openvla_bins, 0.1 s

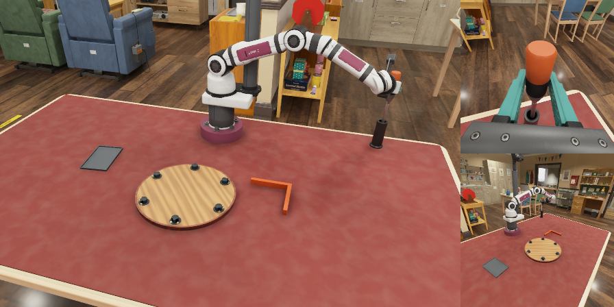R 573 -231 1278, 53 -8 84, 81 32 -48, 34. Camera 724, 1 -84 -54

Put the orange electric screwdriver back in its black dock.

128 137 134 128 128 128 78
